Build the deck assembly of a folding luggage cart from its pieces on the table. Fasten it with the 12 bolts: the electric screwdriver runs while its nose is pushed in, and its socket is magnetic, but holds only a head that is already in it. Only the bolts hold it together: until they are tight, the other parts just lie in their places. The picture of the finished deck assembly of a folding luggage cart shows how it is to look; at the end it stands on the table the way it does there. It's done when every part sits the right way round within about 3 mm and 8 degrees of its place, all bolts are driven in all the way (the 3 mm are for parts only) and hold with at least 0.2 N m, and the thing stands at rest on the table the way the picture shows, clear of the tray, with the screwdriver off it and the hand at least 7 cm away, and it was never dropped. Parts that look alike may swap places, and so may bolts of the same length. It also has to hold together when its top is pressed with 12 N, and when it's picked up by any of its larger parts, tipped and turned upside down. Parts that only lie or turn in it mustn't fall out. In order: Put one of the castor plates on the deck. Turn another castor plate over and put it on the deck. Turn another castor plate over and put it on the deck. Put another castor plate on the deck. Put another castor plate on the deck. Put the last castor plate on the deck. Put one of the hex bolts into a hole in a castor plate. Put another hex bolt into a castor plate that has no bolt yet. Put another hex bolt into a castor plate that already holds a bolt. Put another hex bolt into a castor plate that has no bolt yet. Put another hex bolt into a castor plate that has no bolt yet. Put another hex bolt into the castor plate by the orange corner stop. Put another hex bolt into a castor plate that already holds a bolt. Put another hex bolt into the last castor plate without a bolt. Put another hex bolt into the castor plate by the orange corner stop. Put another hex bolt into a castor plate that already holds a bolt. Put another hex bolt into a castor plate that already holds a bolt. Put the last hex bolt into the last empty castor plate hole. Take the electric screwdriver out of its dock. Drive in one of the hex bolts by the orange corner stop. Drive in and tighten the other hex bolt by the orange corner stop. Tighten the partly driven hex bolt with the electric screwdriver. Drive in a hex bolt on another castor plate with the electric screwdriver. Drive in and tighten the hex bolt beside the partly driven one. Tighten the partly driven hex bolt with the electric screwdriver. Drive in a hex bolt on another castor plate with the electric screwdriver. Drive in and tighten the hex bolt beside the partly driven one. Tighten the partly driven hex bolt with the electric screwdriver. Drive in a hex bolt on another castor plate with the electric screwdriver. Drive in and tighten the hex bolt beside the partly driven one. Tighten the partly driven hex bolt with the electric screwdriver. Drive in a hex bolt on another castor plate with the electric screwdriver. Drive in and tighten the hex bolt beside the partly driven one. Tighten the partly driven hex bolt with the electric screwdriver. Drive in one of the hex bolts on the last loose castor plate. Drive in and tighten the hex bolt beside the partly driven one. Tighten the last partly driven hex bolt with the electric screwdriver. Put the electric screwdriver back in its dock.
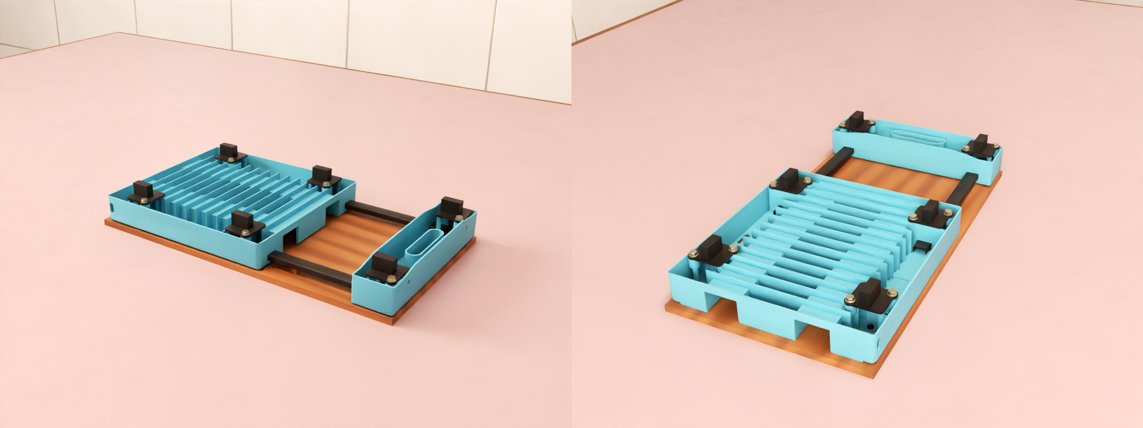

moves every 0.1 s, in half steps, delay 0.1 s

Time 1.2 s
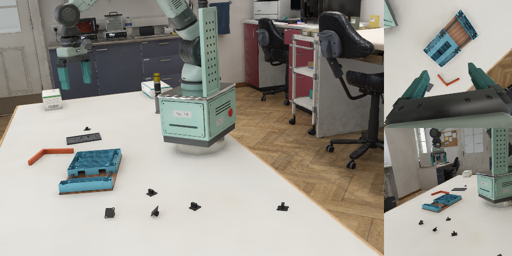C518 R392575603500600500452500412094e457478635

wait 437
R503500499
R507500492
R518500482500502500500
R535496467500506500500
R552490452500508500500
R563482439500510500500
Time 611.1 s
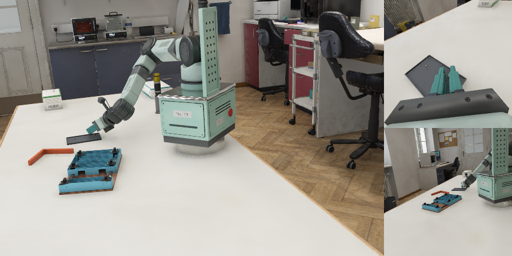C518 R369647704424549542545494589010e447566733

R496508500
R497510501
R500508500
R500506500
R500506500
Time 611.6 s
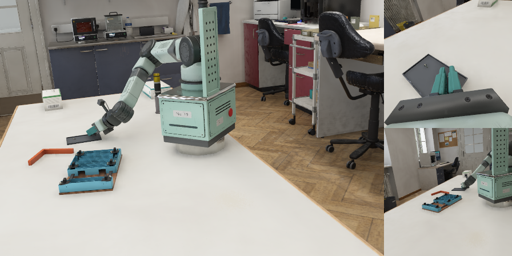C518 R369649704424548543545493589010e446568733

hold
R500502500
R500502500
R500502500500500500490
hold
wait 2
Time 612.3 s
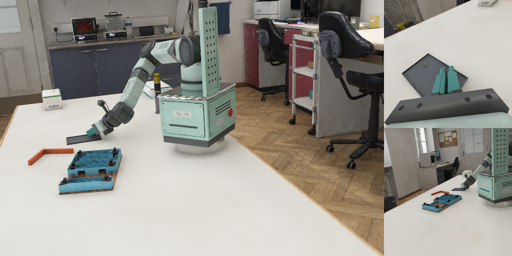C518 R369649704423548543545493589006e446569732

hold
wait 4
Re531536515
hold
hold
hold
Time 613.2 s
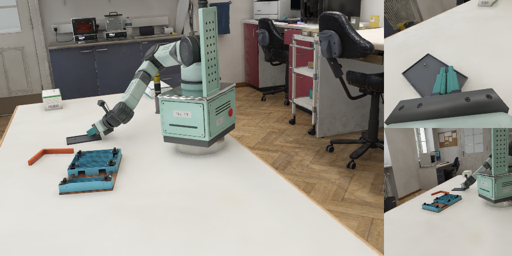C518 R369649704424548543545493589006e450574734

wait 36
R500500500
R500496500
R500490500
R501484498498498499500
R499478491499492497500
R500472485498486495500
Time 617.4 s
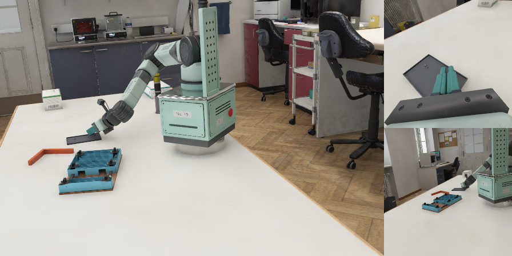C518 R369648704423549542545493589006e450572735

R499470476497476492500
R499470470497470492500
R499470465497466490500
R500470463498462488500
R500474463499462487500
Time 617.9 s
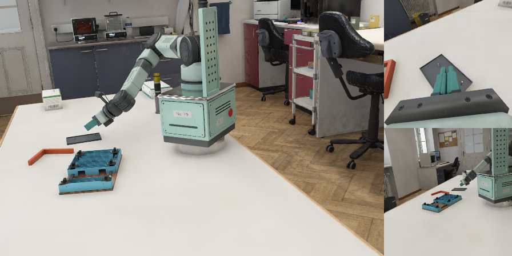C518 R369640697420554524524493597006e453559737

R500478463499464487500
R501480461499464487500
R502482464501464487500
R502484464501464487500
R501486466502464490500
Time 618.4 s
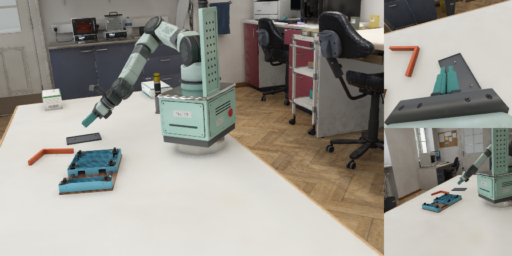C518 R369634687423564497490492599006e453542736

R500486463503462488500
R500488463503464488500
R502490464504464489500
R504492463506464490500
R502492462506464490500
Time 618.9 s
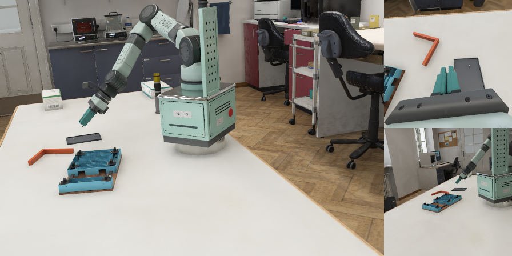C518 R369631677435572475457493590006e449529729

R502494462506464490500
R502494464506464490500
R502496462508464490500
R502496462508464490500
R502498462510464491500
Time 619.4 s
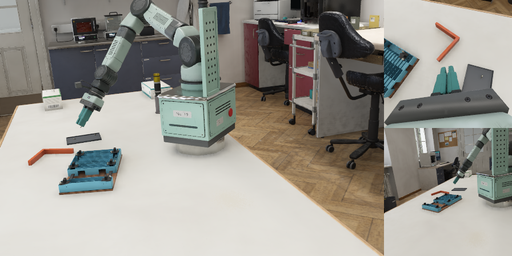C518 R370629668453579461429493570006e441520719

R504498463509464493500
R504498463509464493500
R504500463509464493500
R504500463511464494500
R504500463510464496500e474494457
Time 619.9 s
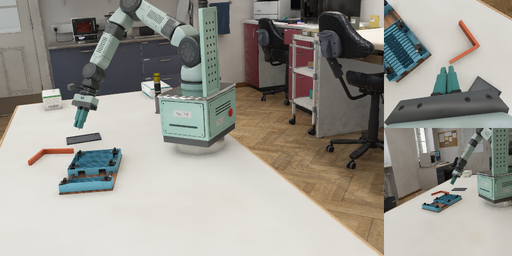C518 R370629658473585455410494542006e433515706

R504500463512464496500
R504500463512464496500
R504500463512464498500
R506500464512464498500
R507498462513464499500e480498458
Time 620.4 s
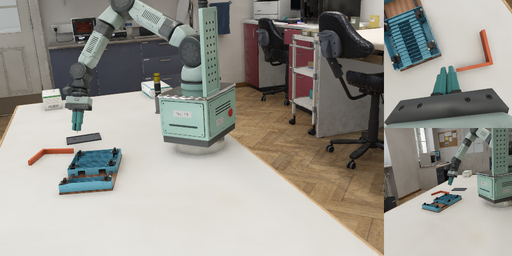C518 R372629648490591459401494510006e426514694

R506500464513466499500
R507502462513464501500
R506502464512464503500
R506500464512466503500
R506500464512466503500
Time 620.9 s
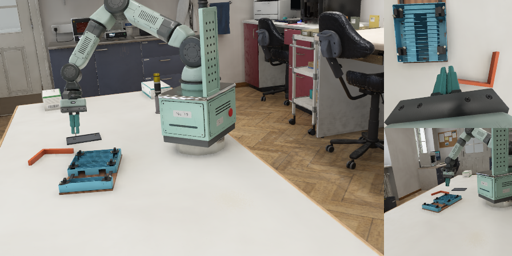C518 R373629638503595469403495476006e421513682

R507502462512464503500
R507502462511464504500
R508502464511464504500
R508502464510464506500
R508504464510464506500
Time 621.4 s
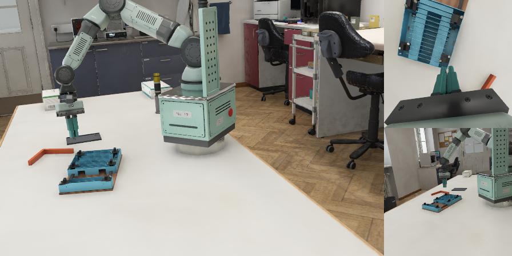C518 R375629628508598481416496445006e418513670

R510506465510466506500
R511506463510464508500
R508504464510464508500
R509504463507464509500
R509504461507464509500
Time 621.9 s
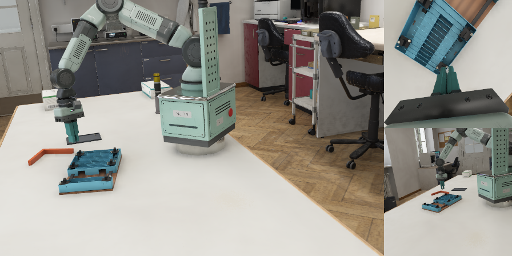C518 R377631619506600492439497421006e417512658

R511506463507464509500
R510506465506466511500e503498467
R510508465506464511500
R509508463504464512500
R508508464504464512500
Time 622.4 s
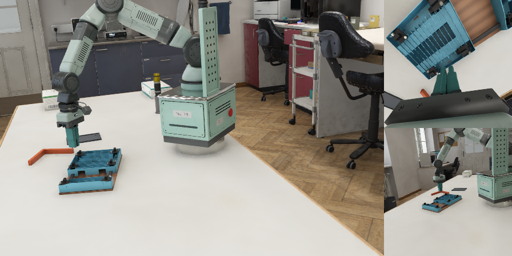C518 R380632609498600499468498405006e418512648

R510506465504464512500
R512508466504464512500
R509508467502468512500
R508506471501474509500
R506504481500482506500
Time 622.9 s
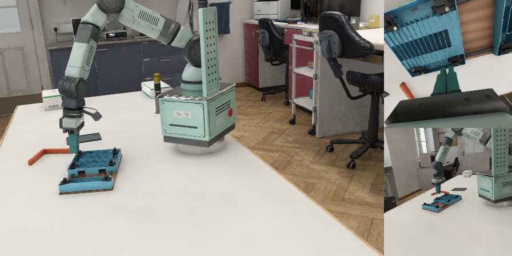C518 R382634600487599500500500400006e420510638

R504502491500490504500
R501502496499494502500
R500502500500498500500
hold
hold
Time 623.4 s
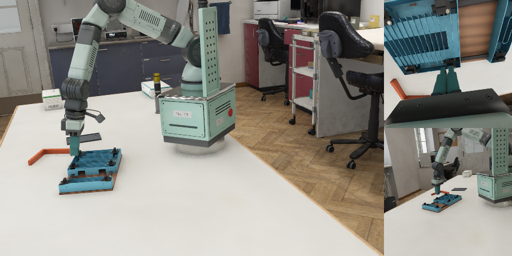C518 R383635597484599498510500401006e421510635

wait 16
R502502501
R506506500
R514516502
R521524502
R518526503
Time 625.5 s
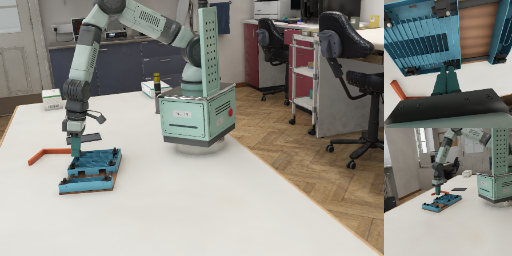C518 R384637597484599498510500401006e422511634

R508524501
R504518501
R500512500
hold
R500502500
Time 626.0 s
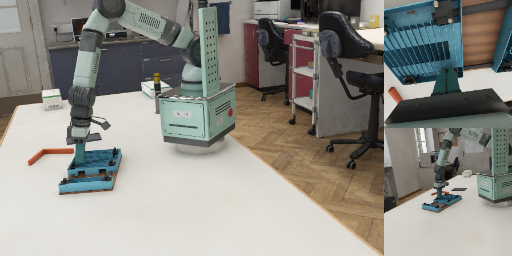C518 R387642598484599498510500400006e421513630

hold
hold
hold
Re511496479
hold
hold
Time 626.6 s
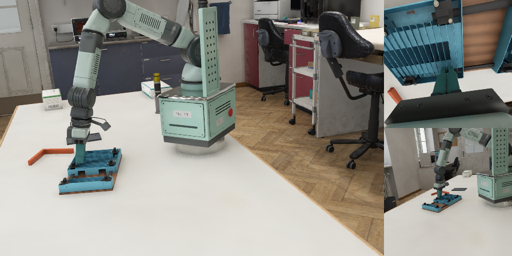C518 R387642597484599498510500401006e422513628

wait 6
R500502500
hold
R500502500
R500502500
hold
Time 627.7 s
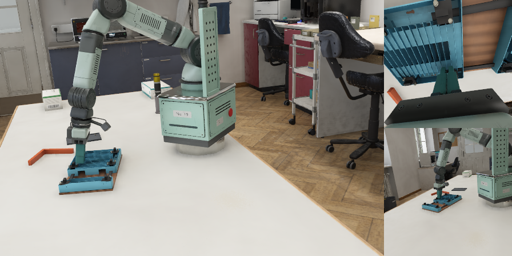C518 R387643598484599498510500400006e423513627

R500502500
R500504500
hold
R500502500
R500502500
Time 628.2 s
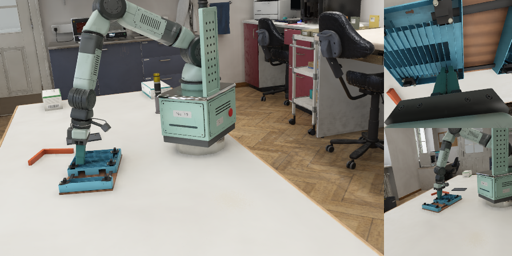C518 R387643598484599498510500400006e422513626

hold
R500502500
R501504498
hold
R501502498
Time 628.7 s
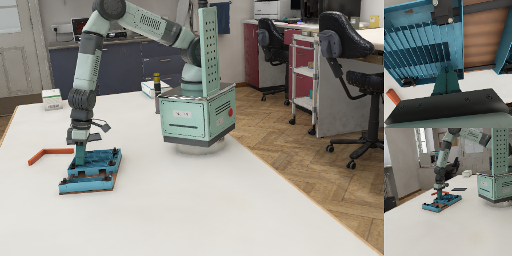C518 R387644597484599498510500400006e422514626

R500502500
hold
hold
hold
Re521494465
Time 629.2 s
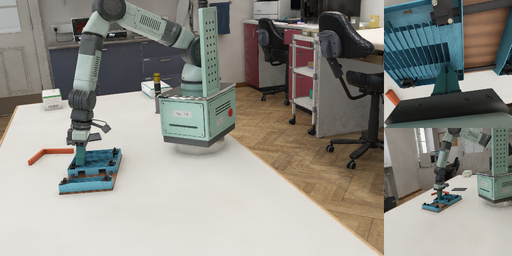C518 R387644597484599498510500400006e422514625

hold
hold
R500500500
hold
hold
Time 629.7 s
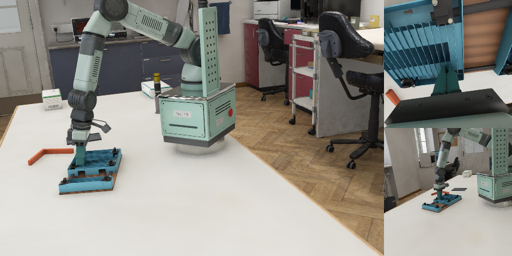C518 R387644597484599498510500400006e425513621

hold
hold
hold
hold
hold
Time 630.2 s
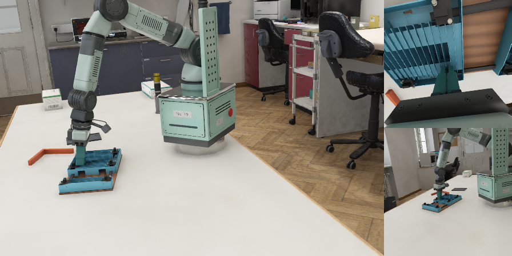C518 R387644597484599498510500401006e425513621

hold
hold
hold
hold
hold
hold
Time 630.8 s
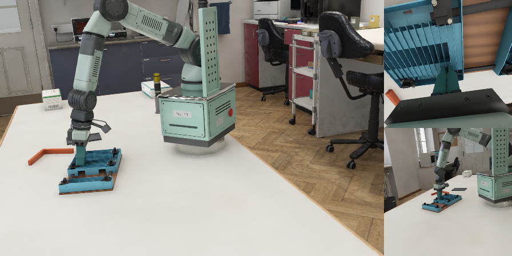C518 R387644597484599498510500400006e425513621

hold
hold
hold
hold
hold
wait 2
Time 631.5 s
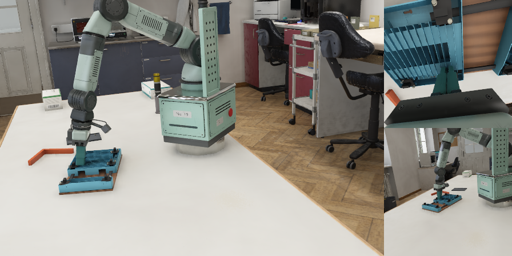C518 R387644597484599498510500400006e425513621

hold
hold
hold
hold
hold
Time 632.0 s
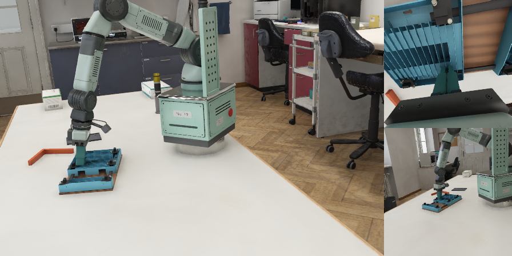C518 R387644597484599498510500400006e425513621

hold
hold
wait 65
R500500500500500500515
R500500500500500500504
hold
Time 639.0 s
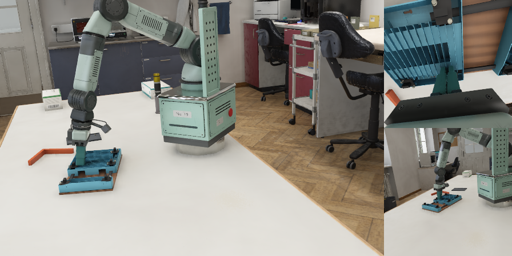C518 R387644597484599498510500400014e425513621

R500498500
R500496500
R500490500
R499486504
R497480514501504496500
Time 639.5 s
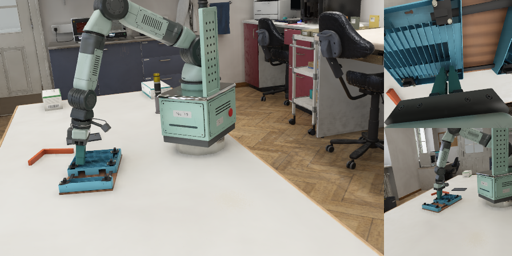C518 R387643597484599498510500401010e425513621

R492478529500508494510
R485476554500514489500
R481478574500518483500
R477480588499522480500
R476484592499524480500
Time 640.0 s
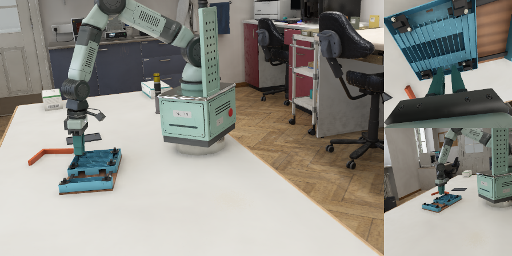C518 R384637610494600500499500400020e422510635

R477488594499524480500
R481492596497524480500
R483496596496524479500
R483496595496524479500
R483496596496524479500
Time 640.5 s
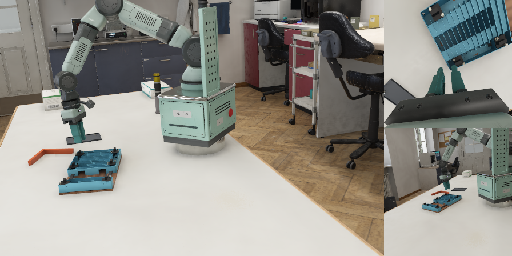C518 R378635635512599497477500403020e417512660

R485500595495522481500
R487502596494522483500
R491502598492524482500e500536575
R492502594492522482500
R493504598492522482500
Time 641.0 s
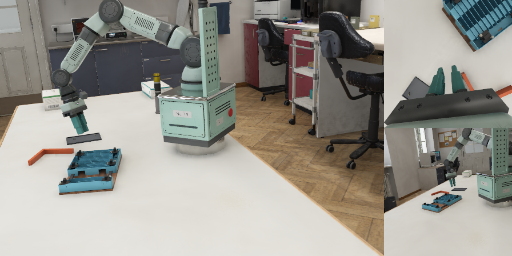C518 R375634661527595487456500410020e416520679

R495508597492522484500
R500514597490524483500
R499518594489524485500
R499522592489522485500
R502526587491520485500
